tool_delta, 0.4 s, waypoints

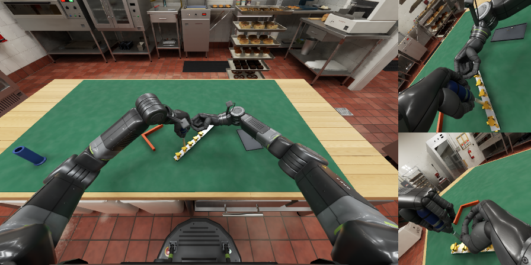R -33 470 418, -72 31 -61, -65 0 76, 0, tips 17 43 107, 19 51 108, 7 45 64, -10 43 57, -22 41 52. L -71 445 384, 1 100 -1, -50 0 -87, 24, tips 18 -26 124, 24 -64 125, 6 -66 125, -10 -43 56, -22 -42 50. Base. Head 0 46. Camera 588, 0 76 65, 100 0 0

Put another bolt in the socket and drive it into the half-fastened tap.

R501500500500499499563t498448517i495552516m500499509r500498508l501498505 L500500499500500500485t501466487i497515495m500516494r500500500l501501501 B500501500
